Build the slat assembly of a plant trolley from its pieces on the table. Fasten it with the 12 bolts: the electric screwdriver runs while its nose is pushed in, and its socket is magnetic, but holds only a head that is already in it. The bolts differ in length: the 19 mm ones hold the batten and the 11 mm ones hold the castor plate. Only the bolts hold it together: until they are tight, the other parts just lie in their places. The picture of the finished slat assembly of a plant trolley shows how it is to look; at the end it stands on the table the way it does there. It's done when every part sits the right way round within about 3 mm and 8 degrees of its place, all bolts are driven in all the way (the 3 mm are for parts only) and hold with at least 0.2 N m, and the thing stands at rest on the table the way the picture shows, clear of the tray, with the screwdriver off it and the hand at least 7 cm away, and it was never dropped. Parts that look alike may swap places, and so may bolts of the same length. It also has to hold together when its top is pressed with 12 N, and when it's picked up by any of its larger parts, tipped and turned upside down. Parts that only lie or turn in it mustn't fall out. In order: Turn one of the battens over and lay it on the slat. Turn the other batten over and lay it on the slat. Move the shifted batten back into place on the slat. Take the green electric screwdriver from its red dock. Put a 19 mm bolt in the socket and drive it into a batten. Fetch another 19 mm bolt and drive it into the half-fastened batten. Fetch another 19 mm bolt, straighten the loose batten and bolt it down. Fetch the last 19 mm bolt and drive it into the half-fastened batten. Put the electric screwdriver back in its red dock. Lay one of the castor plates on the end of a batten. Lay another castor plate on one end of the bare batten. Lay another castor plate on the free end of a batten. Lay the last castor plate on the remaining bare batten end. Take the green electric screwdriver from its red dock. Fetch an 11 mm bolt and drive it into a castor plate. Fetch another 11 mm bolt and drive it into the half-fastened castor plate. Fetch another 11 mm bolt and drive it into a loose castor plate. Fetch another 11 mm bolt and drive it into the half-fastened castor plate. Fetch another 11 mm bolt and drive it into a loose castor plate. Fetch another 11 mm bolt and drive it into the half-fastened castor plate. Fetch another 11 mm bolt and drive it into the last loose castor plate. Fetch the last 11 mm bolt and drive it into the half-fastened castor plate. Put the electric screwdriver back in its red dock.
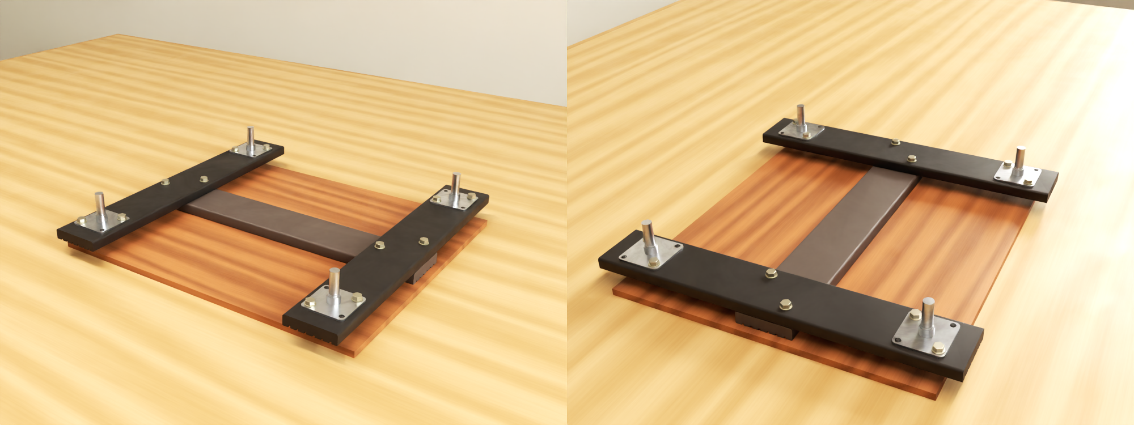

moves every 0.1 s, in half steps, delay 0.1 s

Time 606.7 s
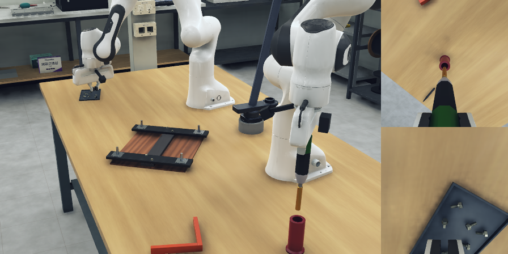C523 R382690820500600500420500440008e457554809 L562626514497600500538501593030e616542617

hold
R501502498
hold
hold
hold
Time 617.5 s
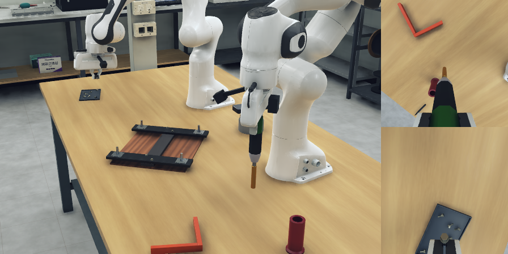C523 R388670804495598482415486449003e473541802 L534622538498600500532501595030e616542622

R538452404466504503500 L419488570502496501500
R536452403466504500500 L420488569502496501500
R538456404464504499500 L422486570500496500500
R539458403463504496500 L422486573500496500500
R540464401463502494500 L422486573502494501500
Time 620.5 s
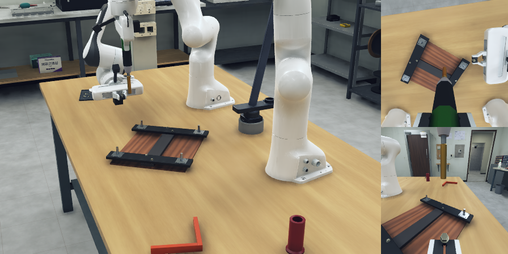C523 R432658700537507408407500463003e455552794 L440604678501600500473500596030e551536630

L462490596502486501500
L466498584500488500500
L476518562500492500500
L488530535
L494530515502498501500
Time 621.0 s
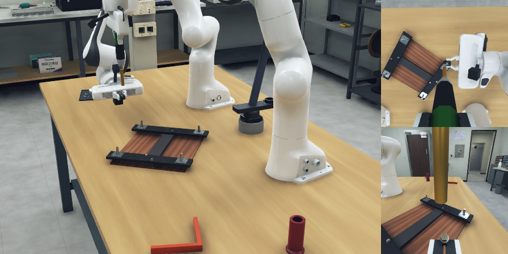C523 R432658700537507408407500463003e455552794 L432605699501600500463501593030e535545638

L498520503
hold
L501500498
hold
hold
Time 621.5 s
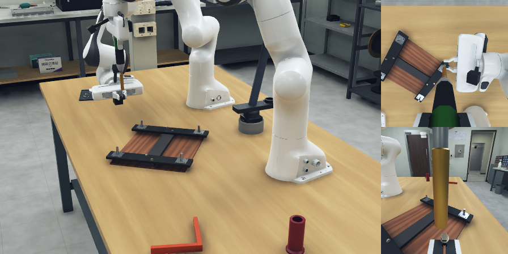C523 R432658700537507408407500463003e455552794 L431609700500600500462500593030e534546638

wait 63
L500500500
L498506499
L496512495
L496516495
R500498500 L498514496
L500510500
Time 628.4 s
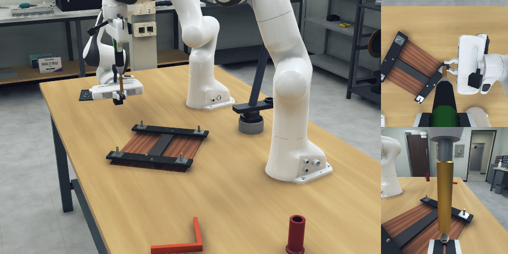C523 R432658700537507408407500463003e455552794 L431611699500600500462500593030e533546638

L500504500
L499502502
L498502503
L498502503
L499502504
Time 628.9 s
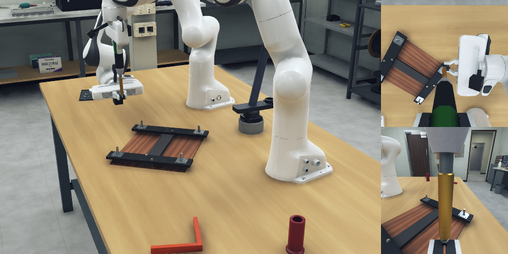C523 R432658700537507407407500463003e455552794 L430613700501600501462500593030e533546638

L499502504
hold
L499502502
hold
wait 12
R500498500502500501500
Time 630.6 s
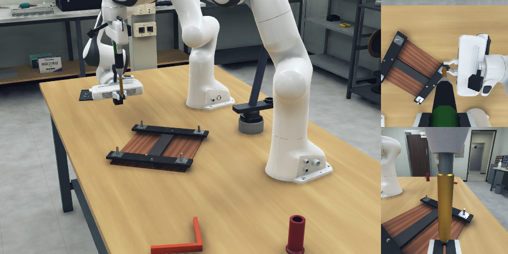C523 R432658700537507408407500463003e455552794 L430613700501600500462501593030e532547639

R500498500505500503500 L500502500
R500498500511500505500 L501504498
R500498500515500506500
R499498502515500506500 L501506498
R499498502513500506500 L500508500
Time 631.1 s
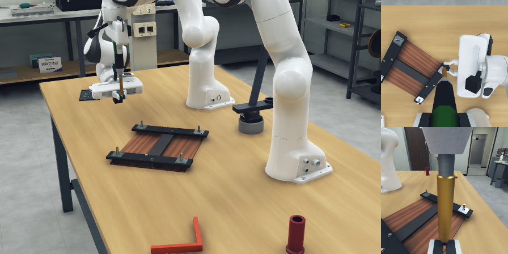C523 R431658700537517409407500463003e459549792 L430613700501600500462500593030e532547639

R499498502509500504500 L500510500
L500510500
L500512500
L500512500
L500508500
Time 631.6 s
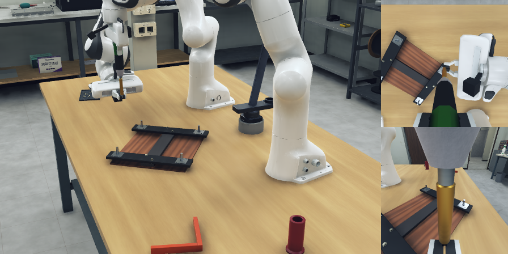C523 R431658701536523410407500463003e462546790 L430614700500600500462500593030e532547639

L500508500
L499506502
L499500502
L500498500
L500500500
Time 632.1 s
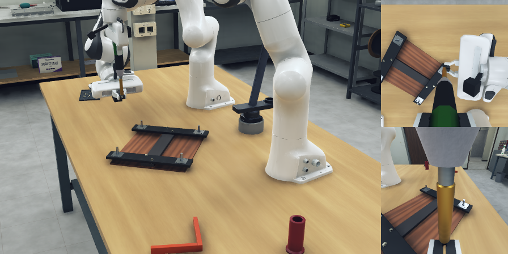C523 R431658701536523410407500463003e462546790 L430614700501600500462501593030e532547639

hold
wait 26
R500498500500500500514
R500498500500500500513
hold
hold
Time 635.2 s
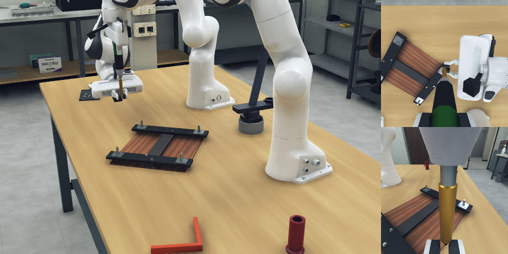C523 R431658701536522410407500463016e462546790 L430614700500600500462500593030e532547639

R497500505 L500496500
R494498515 L500486500
R487494532500500503500 L501482498
R478490553501500506500 L505482493
R468494570503500517500 L515490481
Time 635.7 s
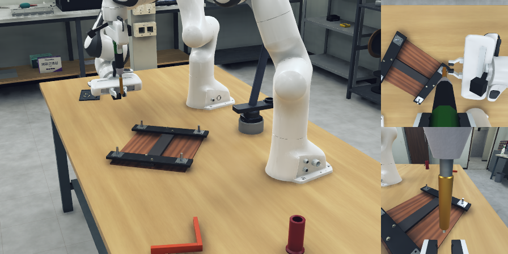C523 R429657706536523410407498463016e464545790 L430612700500600500463500593030e533546639

R458506585507500539500 L531502463
R453516594511500557500 L546512444
R451520598517498563500 L559520426
R452522596518494564500 L565524418
R452522596521490564500 L566526417497500500500
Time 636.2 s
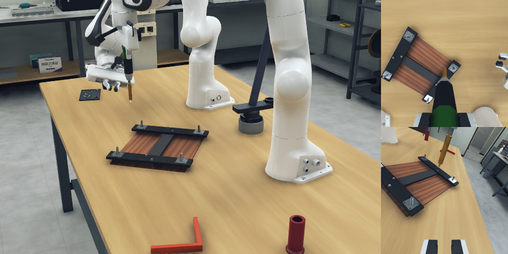C523 R417659730522545413416462460016e473540792 L442615686500600501463499593030e544539633

R451522598524488563500 L567524418
R452522600528484561500 L567522415
R453524602531480556494 L567524415
R453522602532476552500 L569524416
R452522600534472546500e495504521 L567522418e573492476
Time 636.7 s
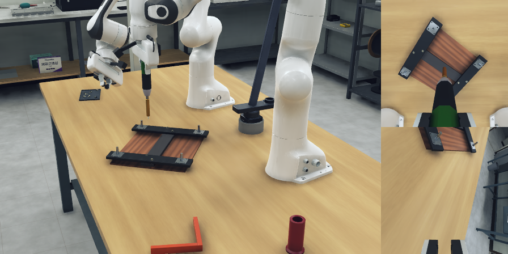C523 R405665757502570428455437437010e478538792 L460623663499600500463499593030e565532627

R452522600536470542500 L567522418
R453522599537466538500 L567524418500500500500
R453522602539462532500 L566524417
R453520602538458526500 L566524417
R452520600537456521500 L566524417497498500500
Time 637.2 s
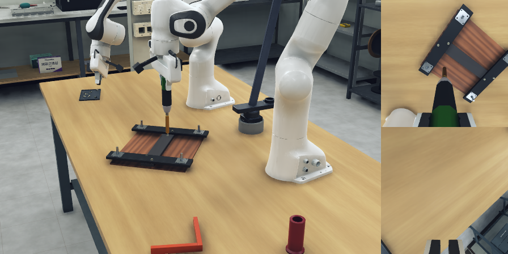C523 R392670784494588454502454411010e475540798 L478630641498600501463499593030e585532621

R452520600537456516500 L560526425
R453520599537454514500 L546534442498500499500
R456520598536452508500 L529536462
R454522600537450504500 L514530483
R456524594533454501500 L503518495
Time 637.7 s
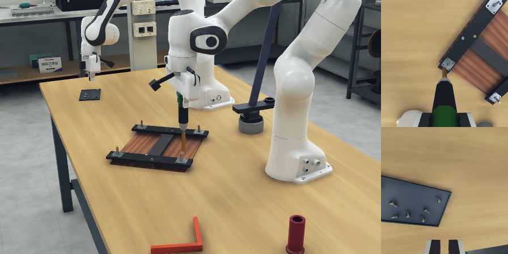C523 R380675811497598483547486413010e467545805 L491639625498600500462499593030e598534619

R464532580527460500500 L500508500
R475544556520472499500
R487558525510486500500
R495558504
R500546497
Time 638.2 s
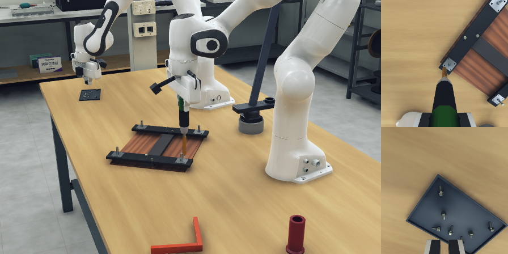C523 R373686827500600500568500427010e456555809 L491641625498600500462500593030e597534619

R500528497
hold
R500504500
hold
hold
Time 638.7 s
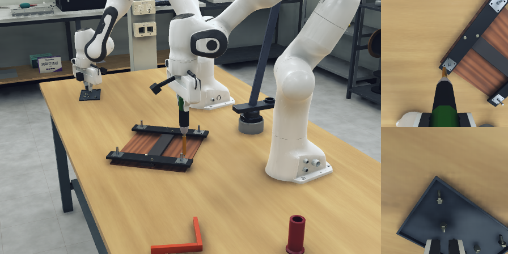C523 R373691827500600500568500427010e453558810 L491641625498600500462500593030e597534619

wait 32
L500500500
L498508499
L500522497503500500500e479496512
L501526496
L501518498e486496512
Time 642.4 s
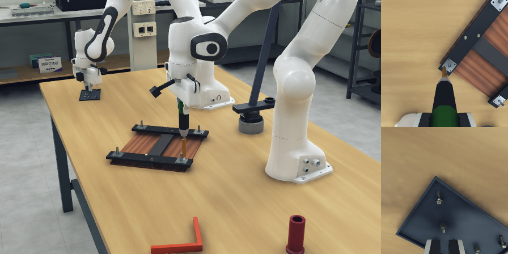C523 R373691827500600500568500427010e453558810 L491644625499600501462499593030e594534620

L500504500
hold
hold
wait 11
L500502500
L500508500
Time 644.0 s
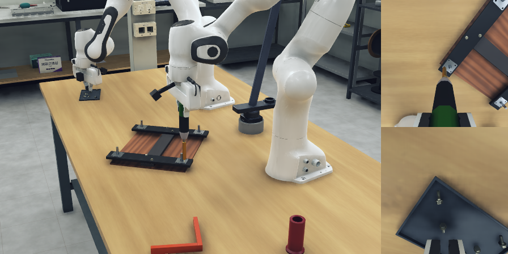C523 R373691827500600500568500427010e453558810 L491645624498600501462499593030e593533622

L500512500
L500512500
L500512500
L500512500
hold
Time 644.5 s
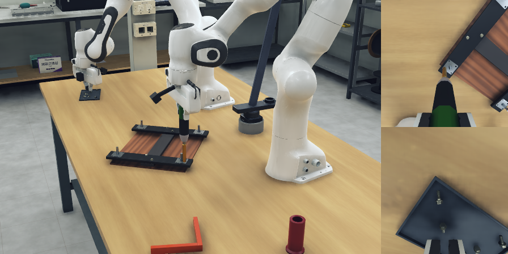C523 R373691827500600500568500427010e453558810 L491648624499600501462499593030e590533622

hold
hold
L500508500
hold
hold
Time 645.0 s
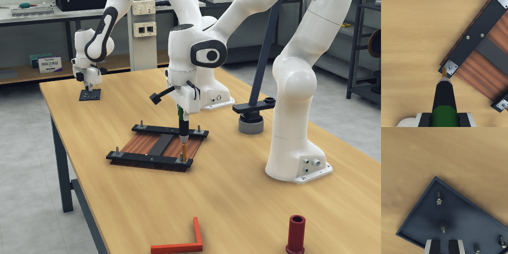C523 R373691827500600500568500427010e453558810 L490649624499600501462499593030e589533622

hold
L503508500
Le497500508
hold
L500508500
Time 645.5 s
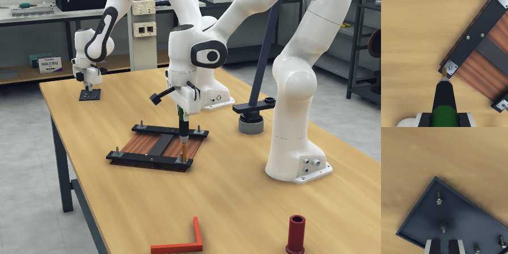C523 R373691827500600500568500427010e453558810 L491649624499600501462499593030e589533622

hold
L502508501
L502508501
hold
L501510498
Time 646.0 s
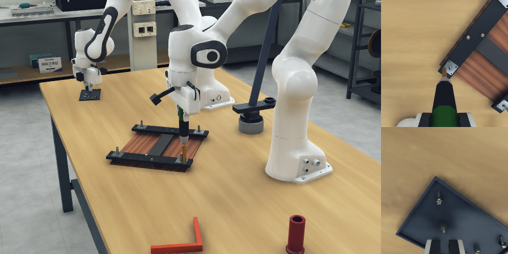C523 R373691827500600500568500427010e453558810 L490649624499600500462499593030e589533623

hold
hold
hold
hold
L502510501
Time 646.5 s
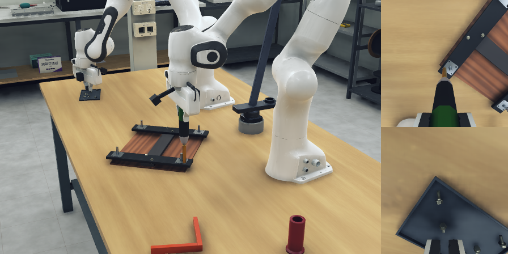C523 R373691827500600500568500427010e453558810 L490649624499600501462499593030e589533623

hold
hold
hold
hold
hold
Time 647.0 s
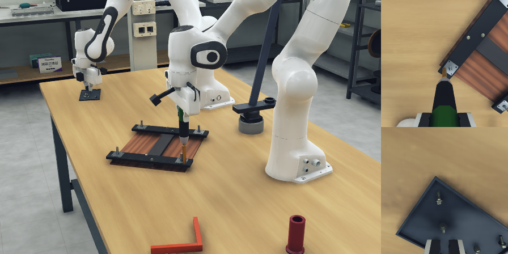C523 R373691827500600500568500427010e453558810 L490650624499600501462499593030e589532623

L501510498
hold
hold
hold
hold
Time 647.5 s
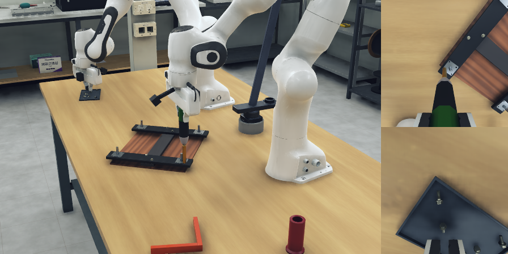C523 R373691827500600500568500427010e453558810 L490650624499600501462499593030e588532623

hold
hold
hold
hold
hold
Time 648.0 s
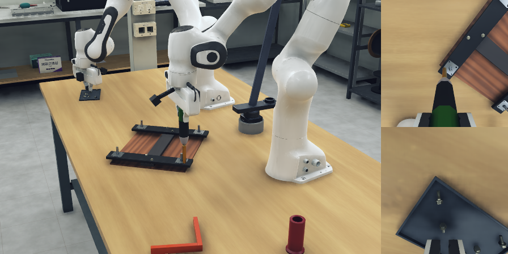C523 R373691827500600500568500427010e453558810 L490650624499600501462499593030e588532623

hold
hold
hold
hold
hold
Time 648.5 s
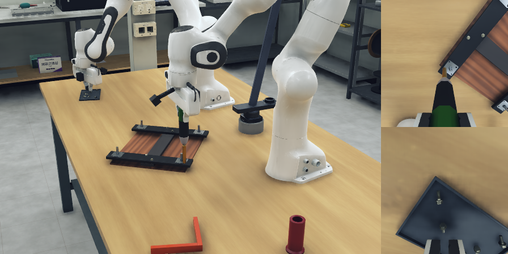C523 R373691827500600500568500427010e453558810 L490650624499600501462499593030e588532623

hold
hold
hold
hold
hold
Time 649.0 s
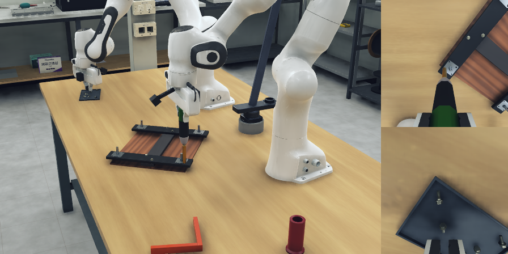C523 R373691827500600500568500427010e453558810 L490650624499600501462499593030e588532623

hold
hold
hold
hold
hold
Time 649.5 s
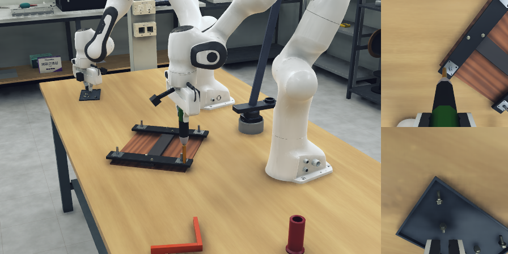C523 R373691827500600500568500427010e453558810 L490650624499600501462499593030e588532623

hold
hold
hold
hold
hold
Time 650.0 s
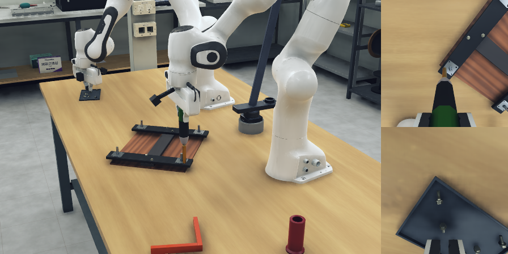C523 R373691827500600500568500427010e453558810 L490650624499600501462499593030e588532623

hold
R497500500500508500500
R497500500500518500500
R497500500500522500500
R497502500502522501500
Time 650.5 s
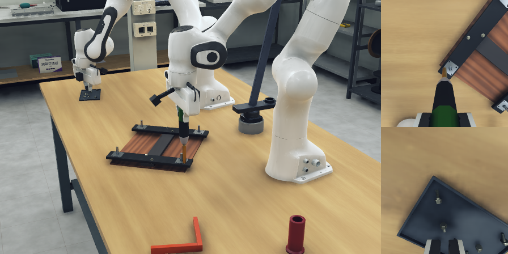C523 R373691827500600500563500423010e452559809 L490650624499600501462499593030e588532623

R497502500502514501500
hold
hold
hold
hold
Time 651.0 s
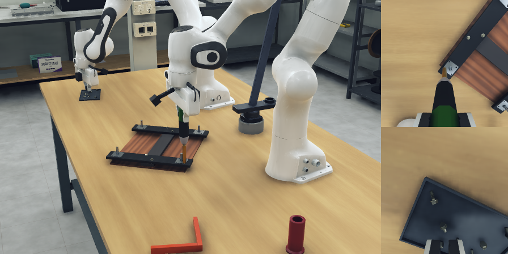C523 R372691827499600501555501416010e452559808 L490650624499600501462499593030e588532623

hold
hold
hold
hold
R500506500
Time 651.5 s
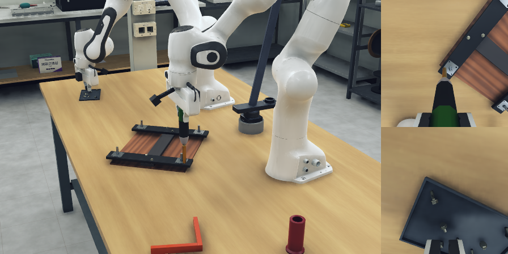C523 R372691827499600501555501416010e452559808 L490650624499600501462499593030e588532623

R500516500
R500518500
R500510500
hold
hold
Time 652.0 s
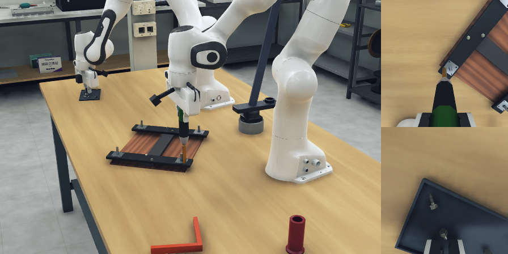C523 R372694827499600501555501416010e450560808 L490650624499600501462499593030e588532623

hold
hold
hold
hold
hold
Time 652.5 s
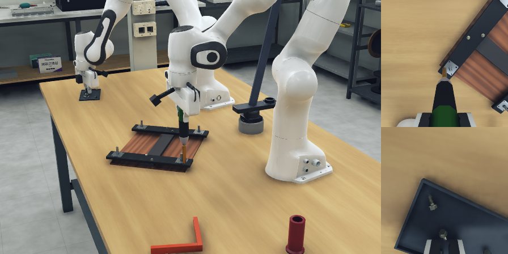C523 R372694827499600501555501416010e450560808 L490650624499600501462499593030e588532623

hold
hold
R500502500
R500504500
R500504500
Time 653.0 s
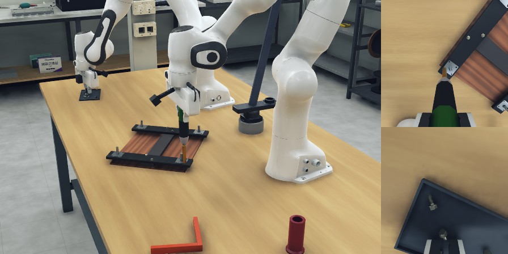C523 R372694827499600501555501416010e450561808 L490650624499600501462499593030e588532623

R500504500
hold
R500504500
hold
R500502500
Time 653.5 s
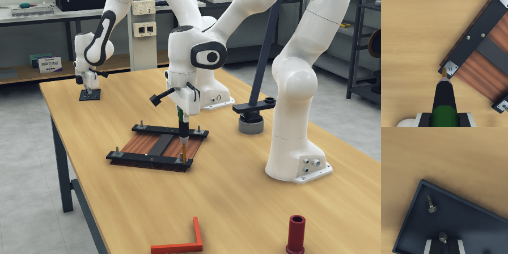C523 R372695827499600501555501416010e450561809 L490650624499600501462499593030e588532623

hold
R500502500
R502502501498500499497 L502512501
hold
R500502500500500500497
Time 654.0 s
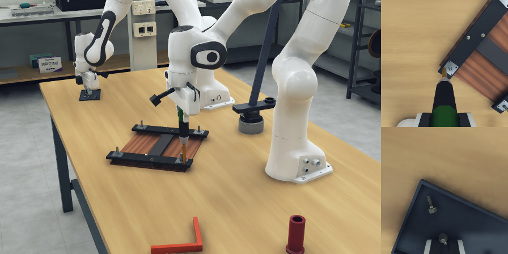C523 R372696827500600500555500416010e450561809 L490650624499600501462499593030e588532623

R500500500502500501497 L503510500
hold
R500502500500500500497
hold
hold
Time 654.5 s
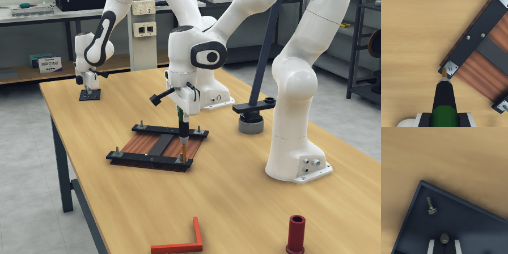C523 R372696827499600500555501416003e450561809 L490650624499600501462499593030e588532623

hold
hold
hold
hold
hold
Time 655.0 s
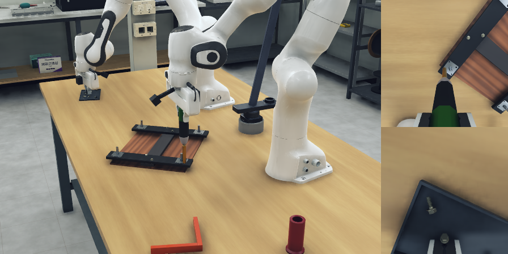C523 R372696827500600500555500416003e450561809 L490650624499600501462499593030e588532623

hold
hold
hold
hold
hold
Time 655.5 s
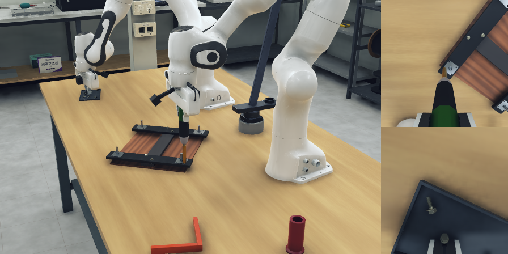C523 R372696827500600500555500416003e450561809 L490650624499600501462499593030e588532623

hold
hold
hold
hold
hold
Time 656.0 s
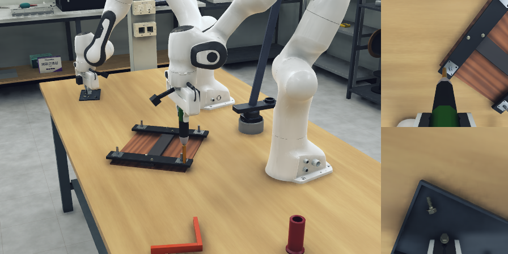C523 R372696827500600500555500416003e450561809 L490650624499600501462499593030e588532623

hold
hold
hold
hold
hold
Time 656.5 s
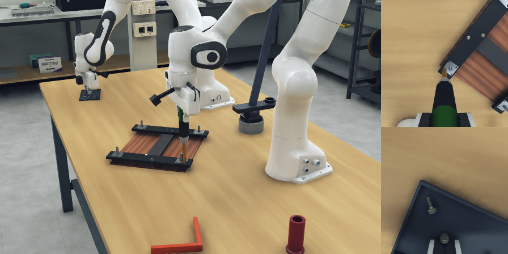C523 R372696827500600500555500416003e450561809 L490650624499600501462499593030e588532623

hold
hold
hold
R500496500 L503506500
R500486500 L503496500
